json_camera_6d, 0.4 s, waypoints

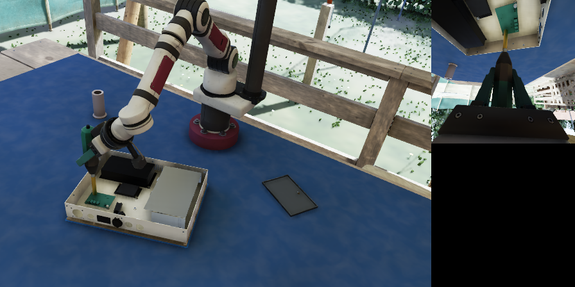R -318 34 970, -63 35 69, -52 46 -72, 34. Camera 768, 9 -81 -58
{"arm": {"position": [-0.318, 0.034, 0.970], "rotation": [0.573, 0.812, 0.110, -0.519, 0.463, -0.719], "gripper": 0.034}}

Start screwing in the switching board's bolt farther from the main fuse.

{"arm": {"position": [-0.319, 0.035, 0.970], "rotation": [0.572, 0.813, 0.110, -0.519, 0.463, -0.719], "gripper": 0.000}}
